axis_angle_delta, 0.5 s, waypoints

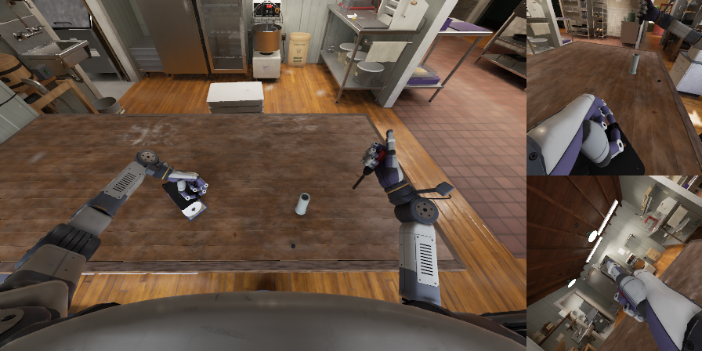R 513 -293 333, 44 87 21, 87 -48 16, 0, tips 68 94 80, 22 40 75, 5 33 61, -12 30 58, -27 40 69. L 486 258 92, -54 -34 -77, -53 85 1, 3, tips 18 -34 106, 18 -60 107, 6 -44 69, -10 -41 61, -21 -40 55. Base. Head 0 52. Camera 125 0 698, 61 0 -79, 0 -100 0

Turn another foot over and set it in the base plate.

right position: 0.0 0.0 0.0; rotation: -0.97 0.26 0.01 0.2; thumb: -0.3 0.2 0.0; index: 0.0 0.0 -0.3; middle: 0.0 0.2 -0.4; ring: 0.0 0.1 -0.3; little: 0.0 0.1 -0.1
left position: 0.0 0.0 0.0; gripper: 1.1; thumb: 0.0 0.5 0.1; index: 0.0 -0.5 0.0; middle: 0.0 0.0 -0.1; ring: 0.0 0.0 0.0; little: 0.0 0.0 -0.1
base: 0.0 0.0 0.0
head: -0.1 -0.1
